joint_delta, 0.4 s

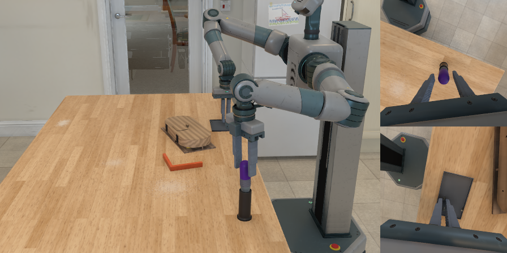R joints 111 28 -128 137 -98 59 11, 403 -136 785, 0 -1 -100, 100 8 0, 10. L joints 83 87 -68 86 -90 108 -151, 437 703 938, -5 -3 -100, -50 87 0, 58. Torso joints 592. Base. Camera 646 1947 1562, -3 -93 -36, -100 4 -1

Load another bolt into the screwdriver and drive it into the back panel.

R500500500500499500500500 L449516471516509421501503 B500500500
